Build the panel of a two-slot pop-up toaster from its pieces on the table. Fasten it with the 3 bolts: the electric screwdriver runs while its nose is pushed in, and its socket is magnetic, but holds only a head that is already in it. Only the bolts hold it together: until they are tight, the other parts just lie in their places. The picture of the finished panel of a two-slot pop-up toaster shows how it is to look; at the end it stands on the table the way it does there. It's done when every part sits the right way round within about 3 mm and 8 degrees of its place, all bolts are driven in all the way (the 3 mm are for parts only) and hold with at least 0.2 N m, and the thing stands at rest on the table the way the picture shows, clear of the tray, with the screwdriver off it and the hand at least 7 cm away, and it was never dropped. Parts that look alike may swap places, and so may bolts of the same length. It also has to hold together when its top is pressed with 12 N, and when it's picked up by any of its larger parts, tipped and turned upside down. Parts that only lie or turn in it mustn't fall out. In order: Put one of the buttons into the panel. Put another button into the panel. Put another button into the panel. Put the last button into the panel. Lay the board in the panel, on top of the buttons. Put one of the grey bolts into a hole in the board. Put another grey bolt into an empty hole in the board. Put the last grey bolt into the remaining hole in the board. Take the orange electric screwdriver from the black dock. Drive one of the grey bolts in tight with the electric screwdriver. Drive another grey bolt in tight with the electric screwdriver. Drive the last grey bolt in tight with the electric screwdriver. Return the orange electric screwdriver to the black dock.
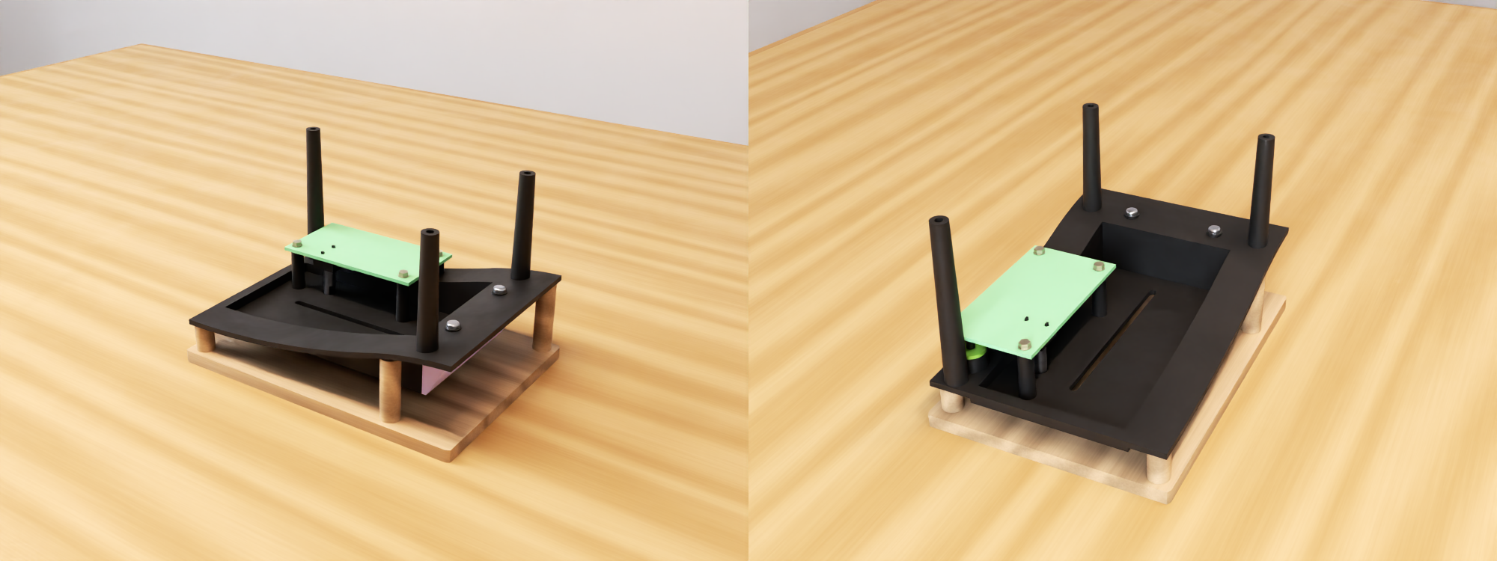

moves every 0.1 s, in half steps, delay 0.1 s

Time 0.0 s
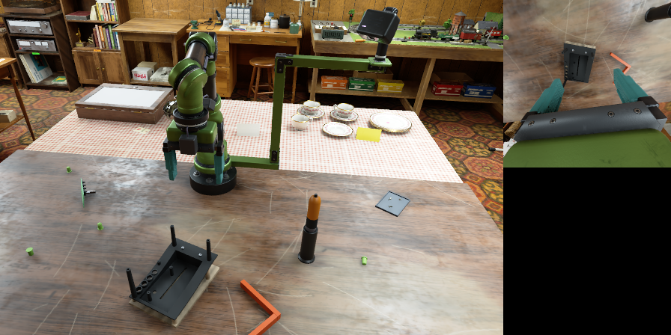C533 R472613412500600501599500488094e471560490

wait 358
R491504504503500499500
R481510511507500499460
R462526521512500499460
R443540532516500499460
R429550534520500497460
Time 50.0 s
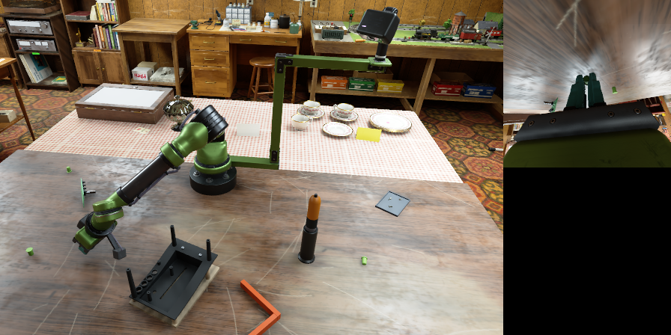C533 R390682425448581528453500412011e478598446

R500504491511522514500
R499508497507512508500
R500510500503504504500
hold
hold
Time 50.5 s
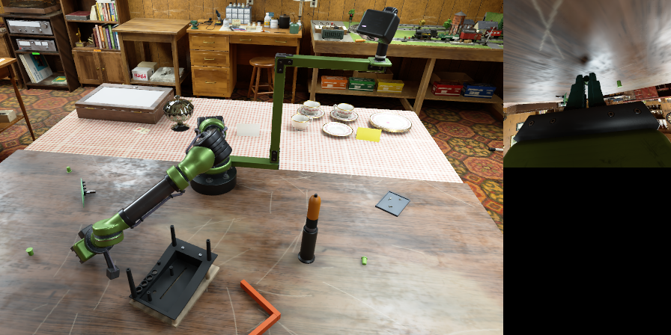C533 R390683424445572542439500420011e479610441

hold
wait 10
R500502500
R498504499
R498506499
R500508500
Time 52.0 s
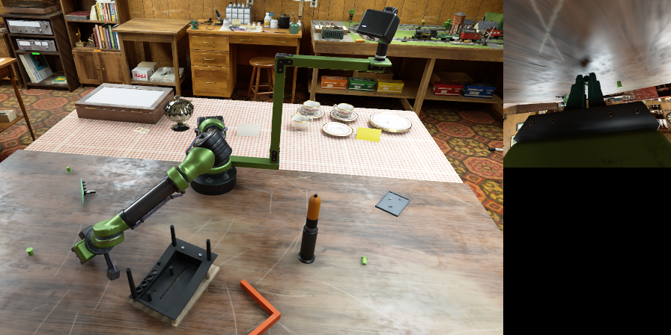C533 R390684423445572542440500420011e479610441

R500508500
R498506499502500501500
R498504499
hold
hold
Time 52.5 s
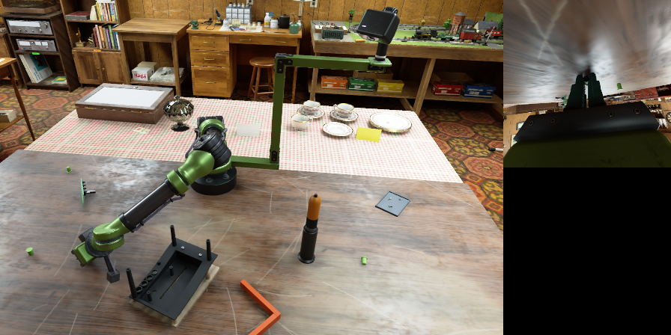C533 R390685423445572543439500420011e479612441

R500500500
hold
hold
hold
hold
hold
R500500500500500500517
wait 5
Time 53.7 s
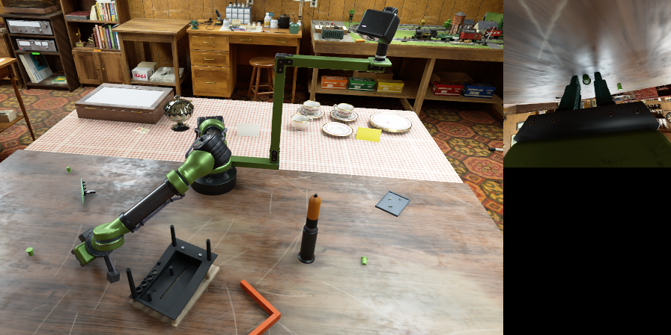C533 R390685423445572542440500420028e479611441

hold
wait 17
R500492500
R500486500499500497500
R498486499492500489500
R498490499483502480500
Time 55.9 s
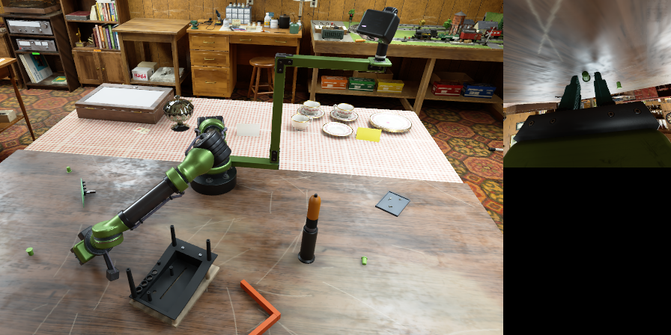C533 R390683423446573542440501420028e479610441

R499494502480502474500
R501494503477500470500
R500496500477500470500
R499496502477500470500
R499496502478500469500
